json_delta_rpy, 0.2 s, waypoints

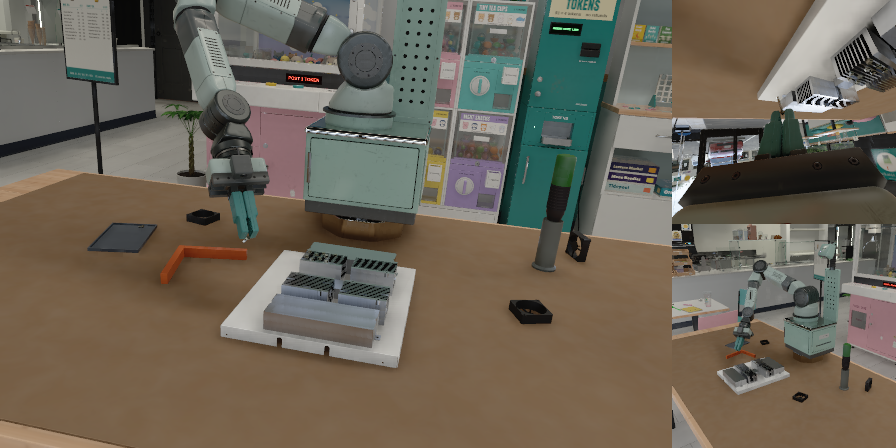R 415 -136 118, 58 42 -70, -59 81 0, 6. Camera 1210 152 428, -93 -17 -33, -20 98 7

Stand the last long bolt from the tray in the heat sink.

{"arm": {"position": {"x": -15.3, "y": 58.5, "z": 4.1}, "rotation": {"roll": 0.2, "pitch": 0.5, "yaw": 20.7}, "grip": 0.05}}
